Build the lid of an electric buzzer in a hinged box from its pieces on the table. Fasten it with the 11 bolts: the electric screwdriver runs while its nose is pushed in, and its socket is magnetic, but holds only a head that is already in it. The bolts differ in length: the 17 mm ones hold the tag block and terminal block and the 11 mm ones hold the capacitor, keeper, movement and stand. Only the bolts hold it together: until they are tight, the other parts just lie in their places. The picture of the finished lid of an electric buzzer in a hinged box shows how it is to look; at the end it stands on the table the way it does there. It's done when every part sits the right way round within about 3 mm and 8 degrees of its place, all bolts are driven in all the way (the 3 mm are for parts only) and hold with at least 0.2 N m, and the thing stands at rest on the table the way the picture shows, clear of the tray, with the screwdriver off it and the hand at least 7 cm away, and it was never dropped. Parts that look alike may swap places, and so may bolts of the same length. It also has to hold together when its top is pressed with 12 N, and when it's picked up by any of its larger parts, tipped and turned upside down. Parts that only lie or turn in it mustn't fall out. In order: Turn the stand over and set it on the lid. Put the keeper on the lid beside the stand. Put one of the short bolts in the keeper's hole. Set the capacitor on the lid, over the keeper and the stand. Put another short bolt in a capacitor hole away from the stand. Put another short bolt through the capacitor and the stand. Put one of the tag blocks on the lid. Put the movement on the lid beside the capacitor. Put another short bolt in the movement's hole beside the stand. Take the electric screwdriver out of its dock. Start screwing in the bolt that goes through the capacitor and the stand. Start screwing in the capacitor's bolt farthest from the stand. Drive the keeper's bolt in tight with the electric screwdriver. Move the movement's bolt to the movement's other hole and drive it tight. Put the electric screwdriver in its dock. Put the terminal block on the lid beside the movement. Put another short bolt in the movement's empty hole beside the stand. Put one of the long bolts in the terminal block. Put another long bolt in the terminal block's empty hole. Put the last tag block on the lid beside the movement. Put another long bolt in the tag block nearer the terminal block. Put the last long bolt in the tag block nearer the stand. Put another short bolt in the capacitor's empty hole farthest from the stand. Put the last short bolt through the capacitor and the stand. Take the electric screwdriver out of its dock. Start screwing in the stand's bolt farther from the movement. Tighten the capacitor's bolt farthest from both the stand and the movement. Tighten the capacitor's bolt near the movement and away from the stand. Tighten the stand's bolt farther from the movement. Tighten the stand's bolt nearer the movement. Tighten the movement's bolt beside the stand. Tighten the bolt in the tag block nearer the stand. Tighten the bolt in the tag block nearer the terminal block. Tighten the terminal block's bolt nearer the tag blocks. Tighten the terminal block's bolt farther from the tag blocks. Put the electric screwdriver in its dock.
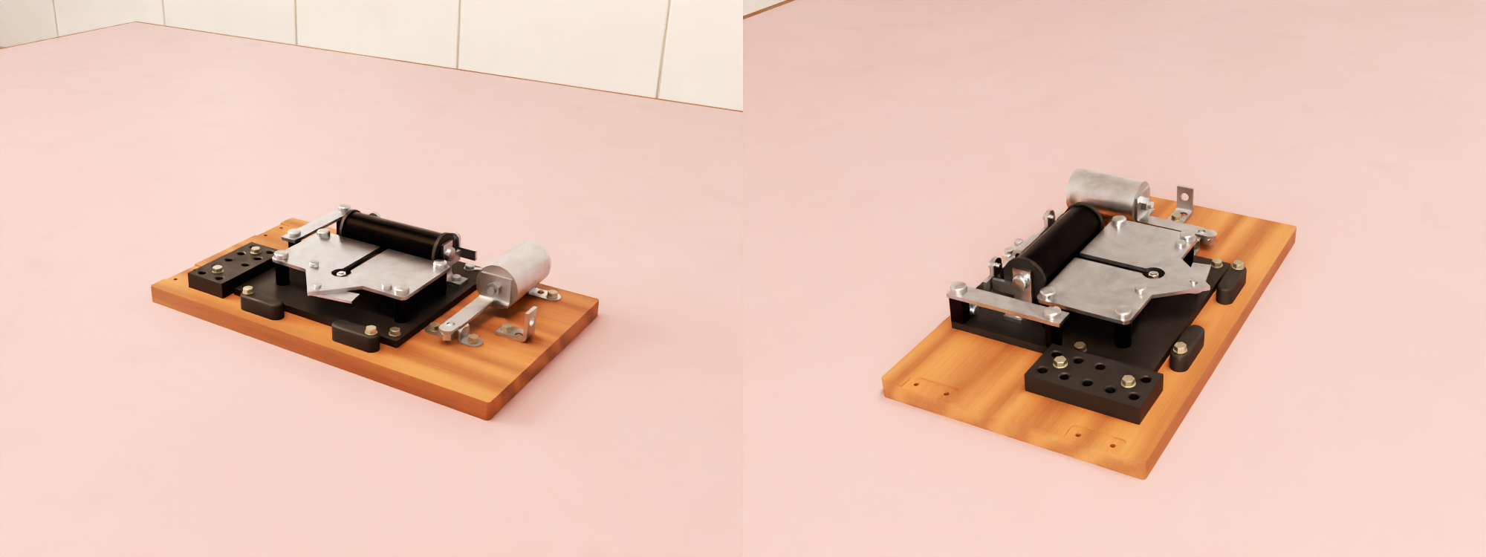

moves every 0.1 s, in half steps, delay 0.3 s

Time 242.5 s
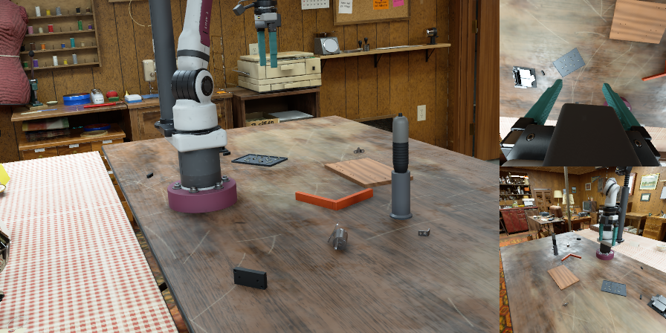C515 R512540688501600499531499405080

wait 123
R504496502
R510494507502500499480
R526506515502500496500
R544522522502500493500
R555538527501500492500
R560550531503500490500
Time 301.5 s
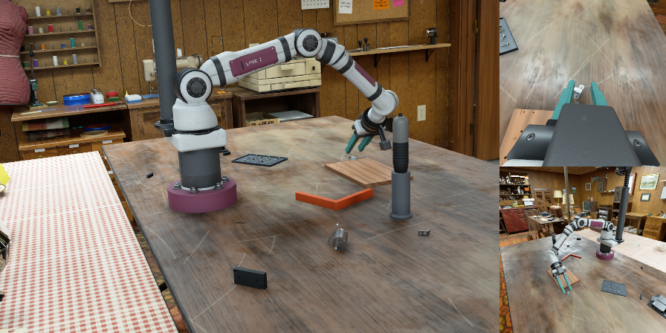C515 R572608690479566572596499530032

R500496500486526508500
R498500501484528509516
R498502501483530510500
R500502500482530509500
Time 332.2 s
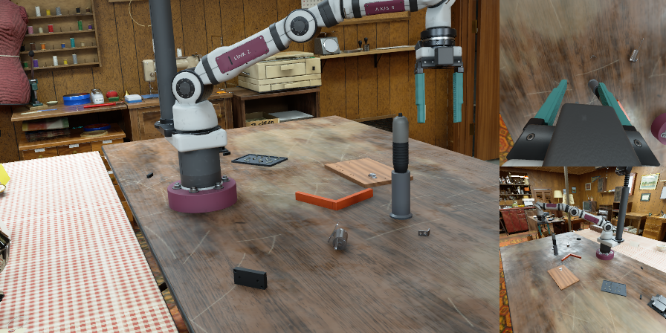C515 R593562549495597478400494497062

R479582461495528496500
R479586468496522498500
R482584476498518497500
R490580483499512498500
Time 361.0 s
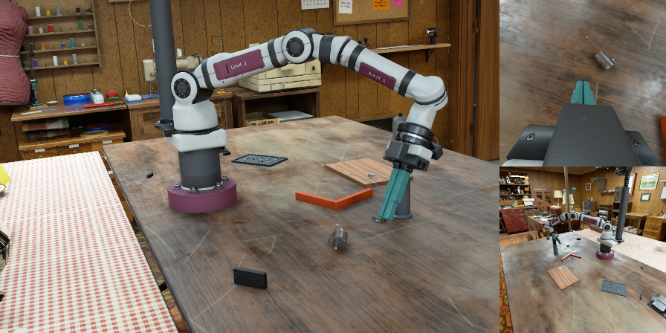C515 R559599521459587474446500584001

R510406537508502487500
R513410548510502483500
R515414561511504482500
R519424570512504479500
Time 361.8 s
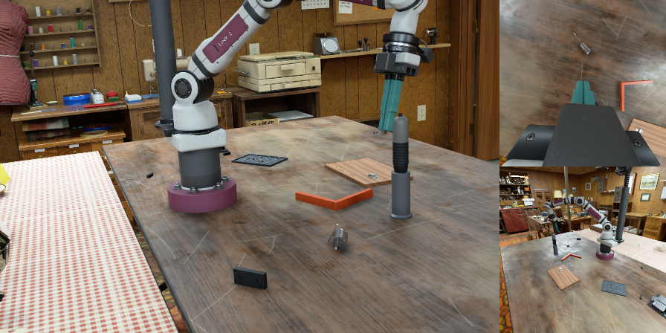C515 R564562537477596483449503586001

R516474583518504467500
R517484584518504467500
R517494587520506466500
R517500584520506466500
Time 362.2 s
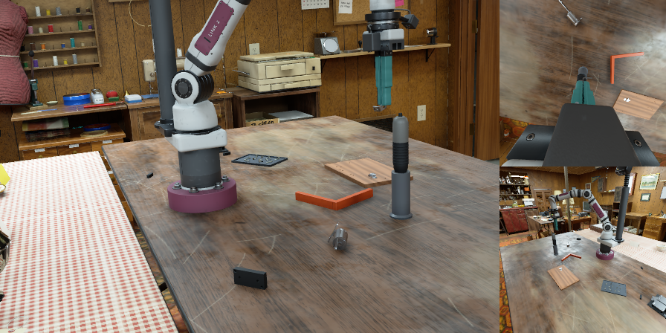C515 R568551557502600497453504588001

R519506580520504466500
R520514577520504466500
R517520574518504467500
R514524567514504472500
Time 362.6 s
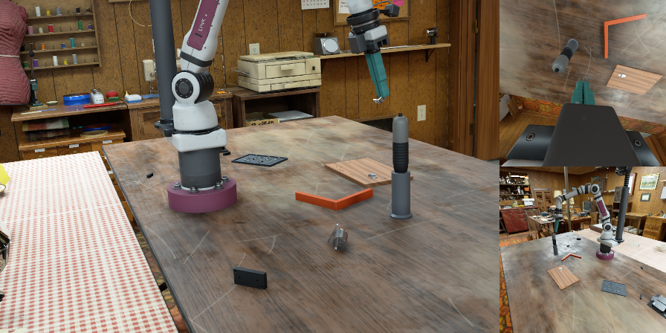C515 R571550572524597507457504590001

R511526556512504476500
R509524546512502479500
R509524536510502483500
R510522530509502486500
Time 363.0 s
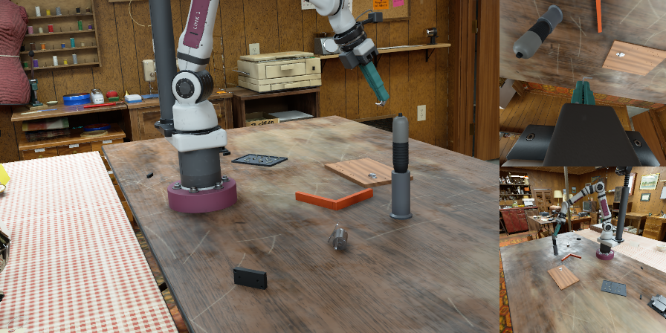C515 R575555589548586517461503592001

R507520527508502487500
R506518525506502488500
R505518524506500491500
R505520521506500491500
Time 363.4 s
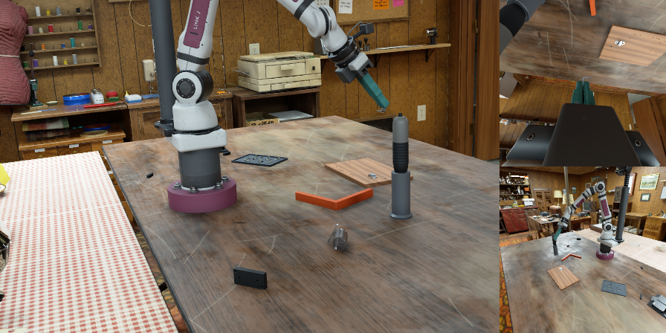C515 R576559596557579521463502593001

R505520521506502491500
R505520521504502492500
R505518521504500492500
R505520521506500491500
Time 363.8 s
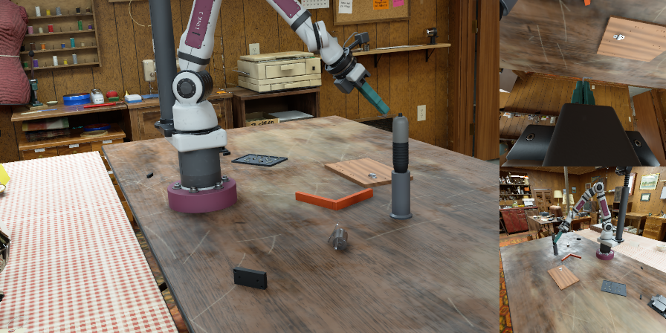C515 R578564602564573524464501593001

R505526521505502489500
R508530524505502489500
R507534527505502489500
R507542530506500488500
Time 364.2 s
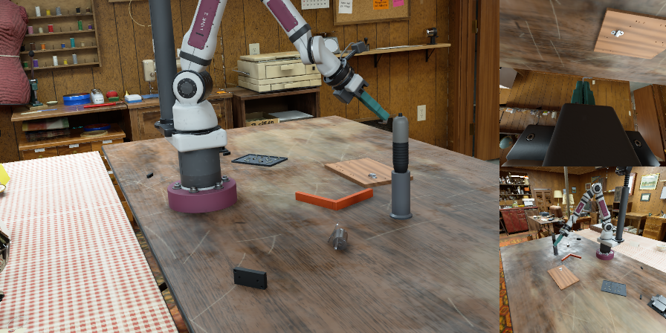C515 R579569606569568526465500594001

R506552532508500487500
R505564534507502485500
R504574532507502485500
R503580528506502488500
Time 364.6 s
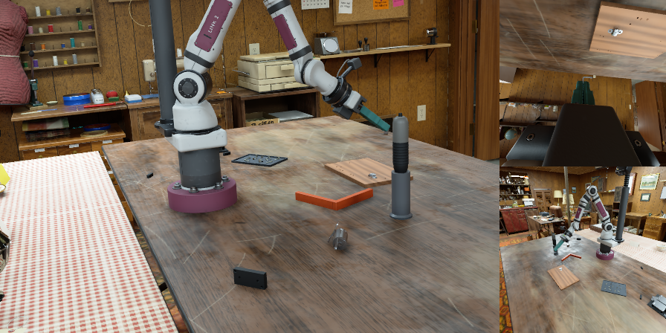C515 R580577613575561528466499594001

R502582523504502492500
R500576517502500493500
R499562508502500496500
R498542504
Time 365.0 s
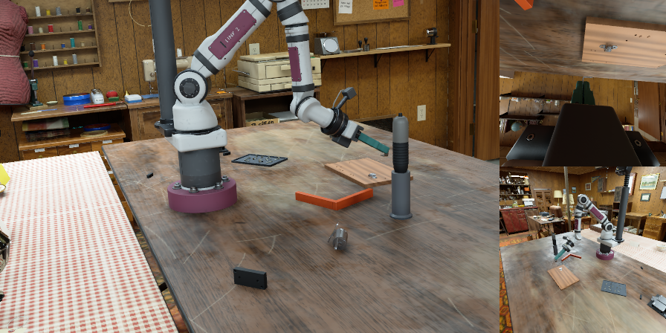C515 R581594619580552529467498594001

R500526503
R501514502
hold
hold
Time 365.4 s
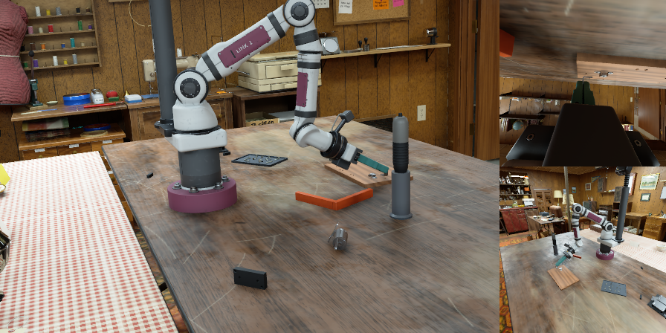C515 R581605621582550529467498595001

hold
hold
hold
hold
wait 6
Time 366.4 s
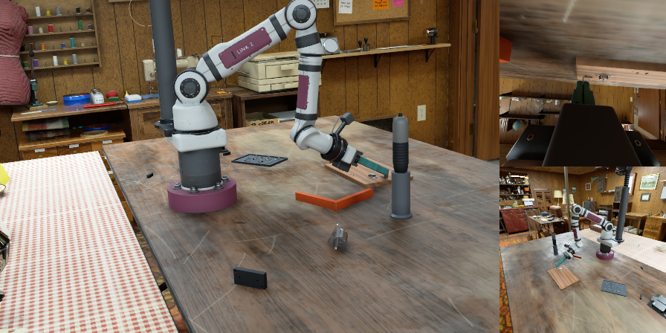C515 R581606621582549529467498595001

hold
hold
hold
hold
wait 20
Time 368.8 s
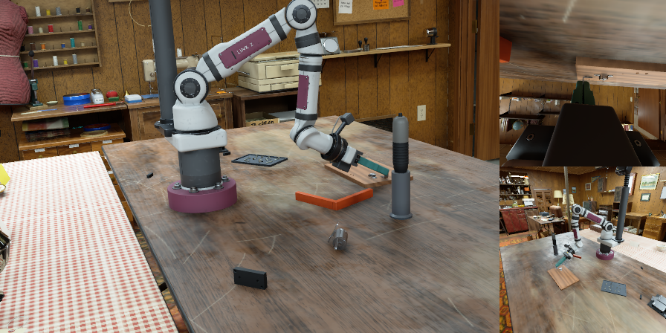C515 R581606621582549529467498595001

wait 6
R500502500502500499500
R500504500502500496500
R503506500503500490500
R504508502505500484500
R504506502505502484500
R503508500505502489500
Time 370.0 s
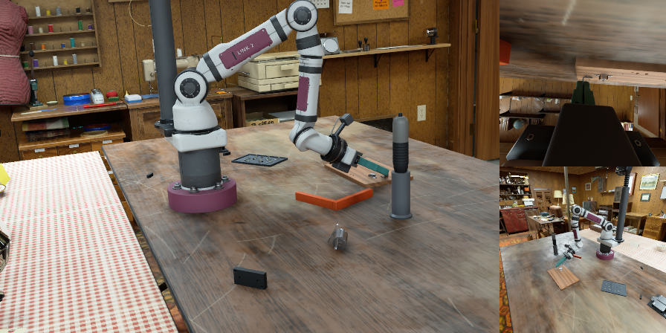C515 R581606621583548530467498595001

hold
R501510502
hold
hold
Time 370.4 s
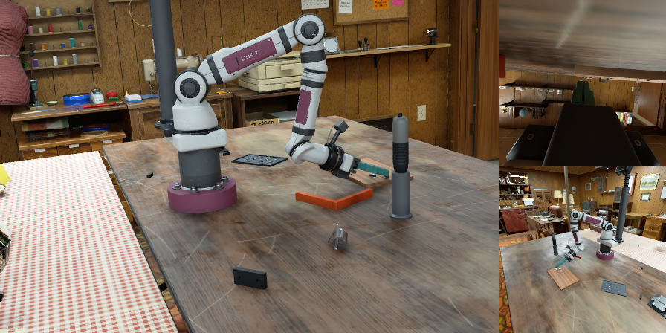C515 R582607621588537530468498595001

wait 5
R501508502
R503508500
hold
R501506502
R501506502498500501500
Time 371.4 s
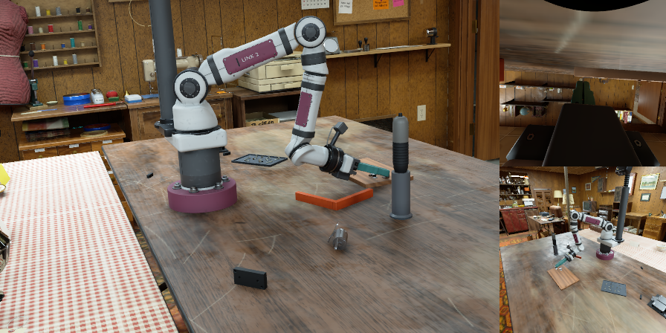C515 R582607621588536531468497595001

R500506500
hold
R499508498
hold
hold
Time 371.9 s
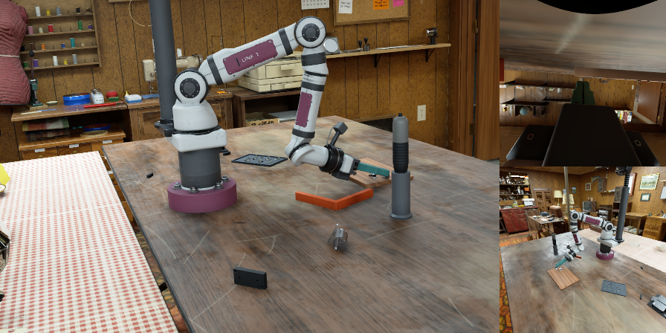C515 R582607621588535531468497595001

hold
R502508499
hold
R501506502
hold
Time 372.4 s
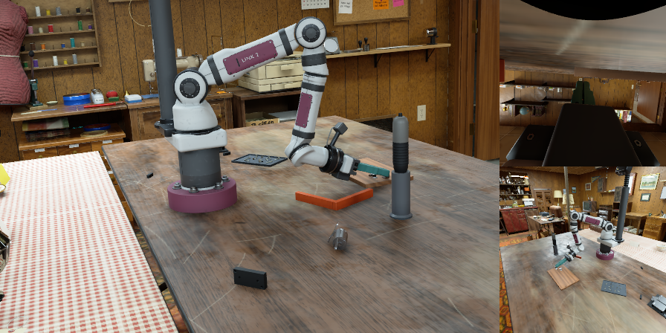C515 R582607621588535531468497595001

R502508499
hold
hold
hold
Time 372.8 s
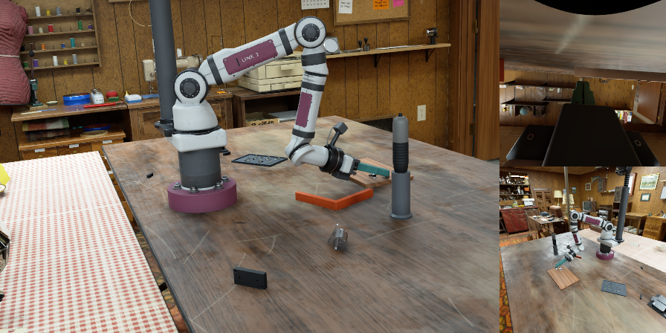C515 R582607621588535531468497595001

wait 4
R503508500
R504508502
hold
hold
R502508503
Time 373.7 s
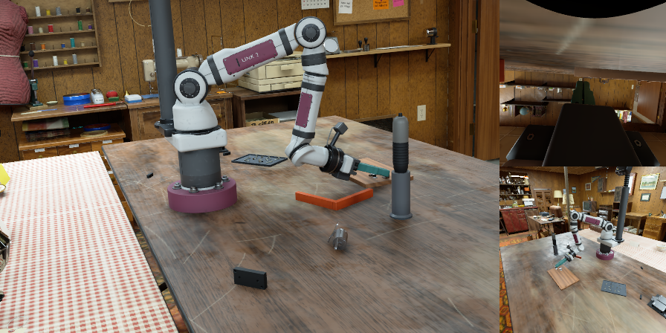C515 R582607621588535531468497595001

R500508503
hold
R500508500
R499506498
R500506497
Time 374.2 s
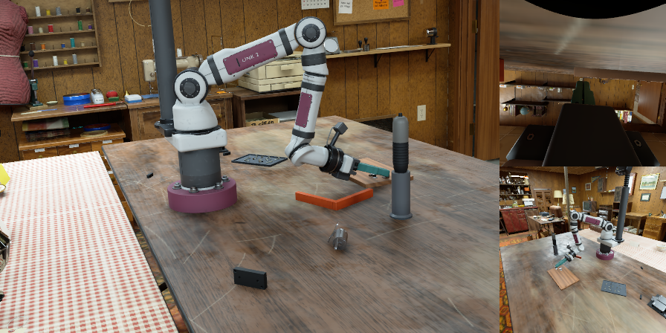C515 R582607621589535530468497595001

hold
R502506499
hold
R503506500
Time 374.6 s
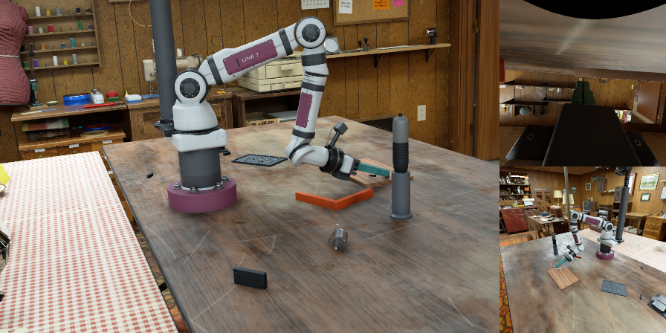C515 R582607621588535531468497595001

hold
R501508502
R500508500
hold
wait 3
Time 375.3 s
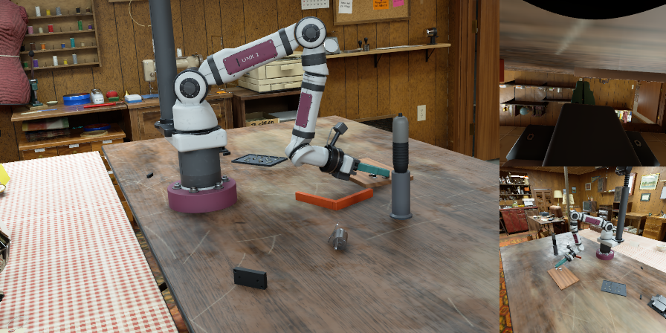C515 R582607621588535531468497595001

hold
hold
R500508500498500504514
R500508500498500504507
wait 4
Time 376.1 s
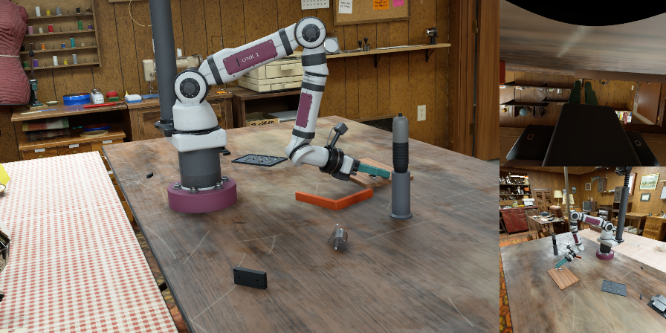C515 R582608621588536531468497595008

hold
hold
hold
hold
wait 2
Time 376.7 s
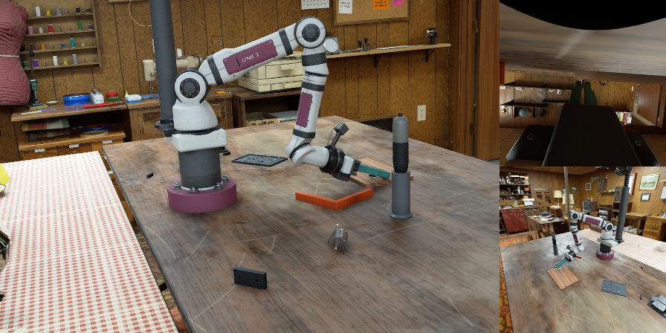C515 R582608621588537531468498595006

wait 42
R497496500
R494488499
R490482497
R488478497499500498540
R490480497500500500540
R498484497502500499540
R502492499500498500540
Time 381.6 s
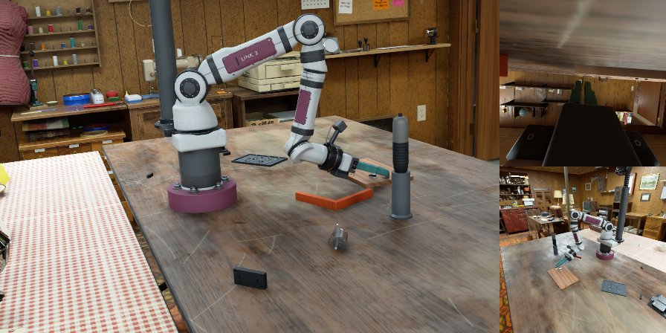C515 R581606621588537531468498595006

R502496499500498500531
hold
R500500500
hold
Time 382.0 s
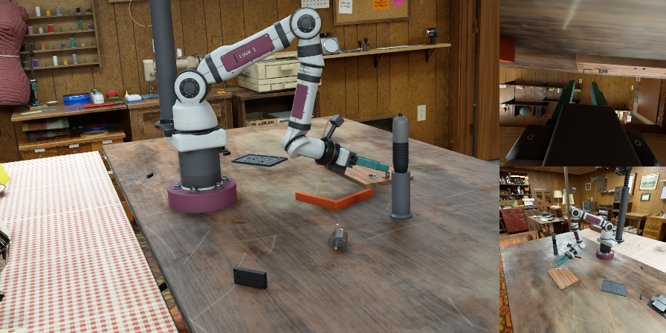C515 R580603620588537531468498595039

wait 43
R500498500
R498494504497498500500
R494488512497494500466
R487486519494486499500
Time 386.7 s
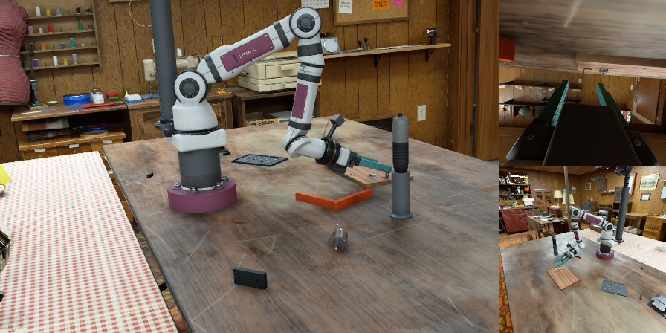C515 R580602620588537531467498595056

R479486525490480500500
R474484532486474501500
R473484537486468501500
R474488539484466499500
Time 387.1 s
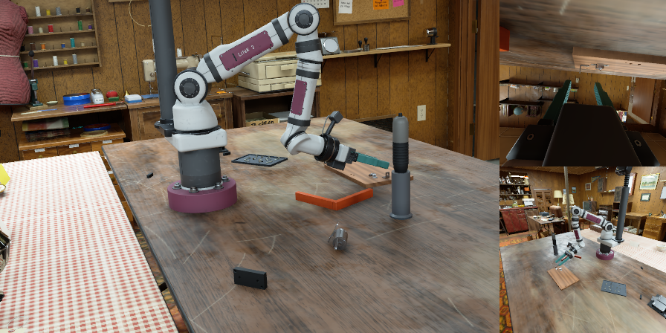C515 R578600622586537535463500593039

R476492538484466499500
R476492538484466499500
R476494535484464499500
R476496535484464499500
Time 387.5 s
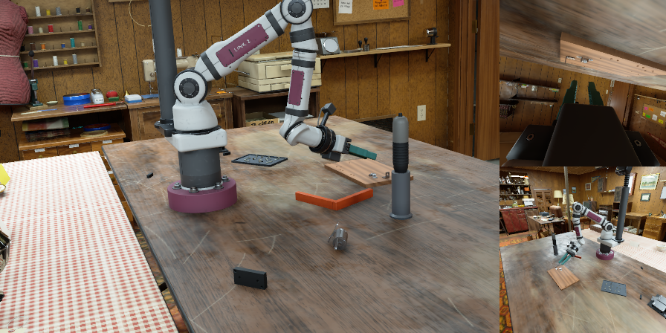C515 R573597630577542548444510582022

R476496535484466499500
R476496535484466499500
R474494536485466496500
R473494535485466496500
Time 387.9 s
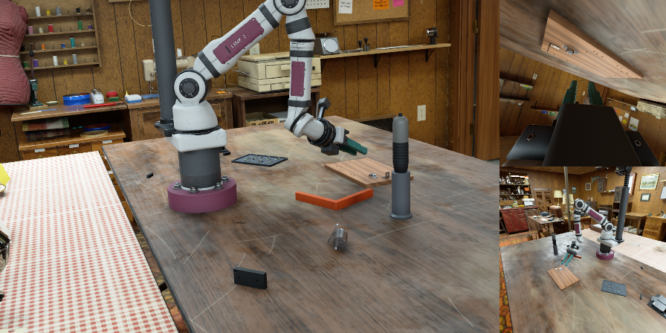C515 R568596638564548560425520564022

R474494532485466496500
R474496532485466496500
R474496532485466496500
R475498533485466496500
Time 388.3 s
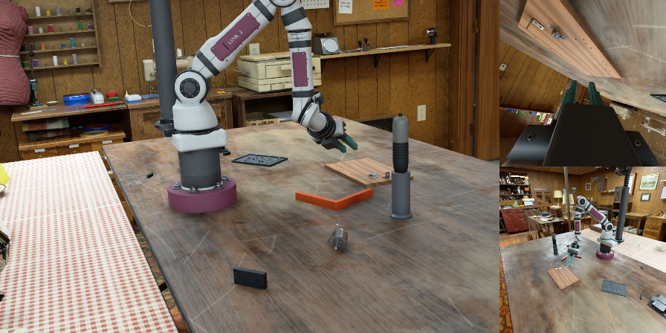C515 R562594645549554568413528540022

R476498532485468496500
R475500533485468496500
R478498534486466495500
R477498529486466495500
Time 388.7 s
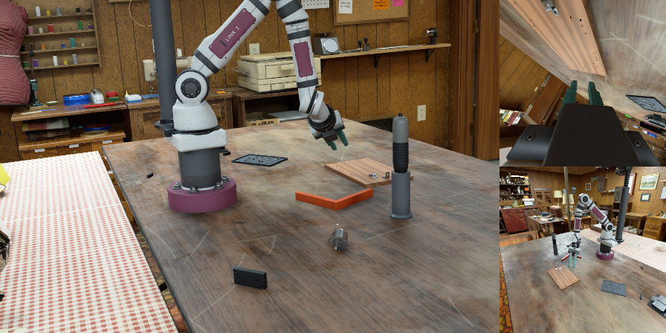C515 R557594653533562572407534514022

R477500527485466493500
R477500527485466493500
R477500529486466495500
R478502531485468493500
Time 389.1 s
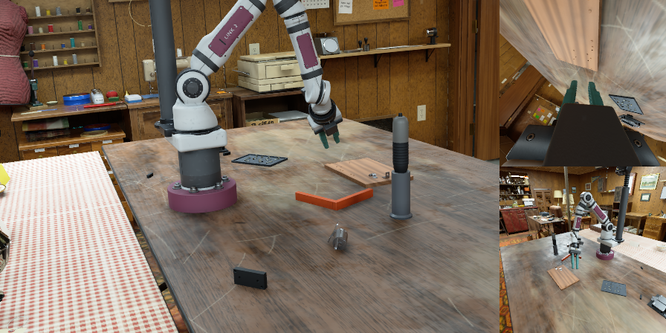C515 R553593659520568571408537490022

R478502531485468493500
R475500531487466492500
R475498531487466492500
R478500531487468492500
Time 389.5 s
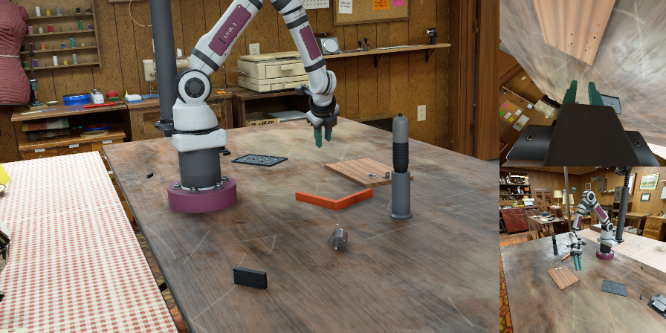C515 R547594666505576565417539460022

R478502531487468492500
R475502531487466492500
R475500531487466492500
R476500532488468491500
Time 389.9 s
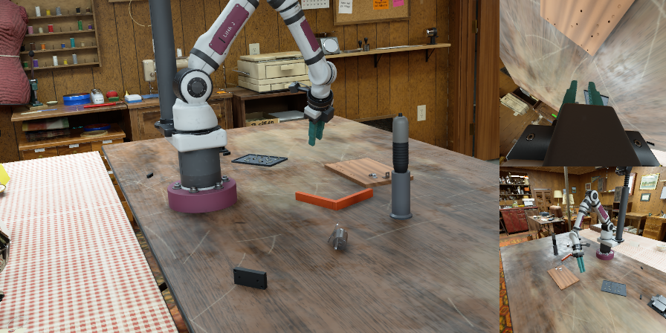C515 R542594672495582557430538440022

R476500532488468491500
R476500532488466491500
R478502531487466489500
R476504532487468489500
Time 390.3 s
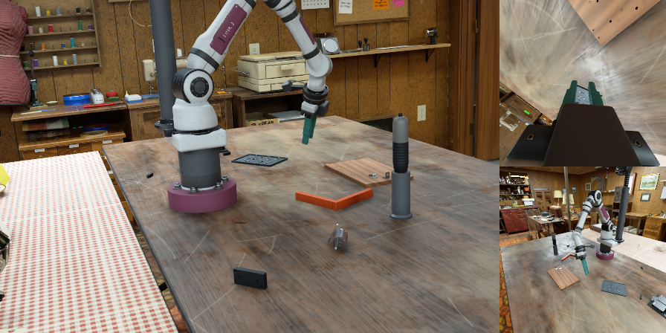C515 R536594680487589545453534419022

R476504535490468490500
R474502536490468490500
R474502536489468488500
R476502538489466488500
